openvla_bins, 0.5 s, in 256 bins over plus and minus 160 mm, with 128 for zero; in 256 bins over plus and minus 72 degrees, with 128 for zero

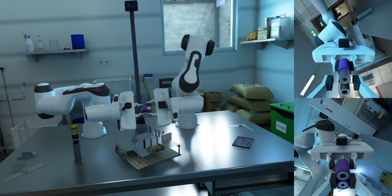R -29 60 1112, 99 -8 9, 10 95 -31, 23. L 11 53 1114, -99 8 -9, 11 94 -31, 36. Camera 572, -6 -98 -20

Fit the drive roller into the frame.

128 128 128 128 128 128 1 153 125 131 128 128 128 115
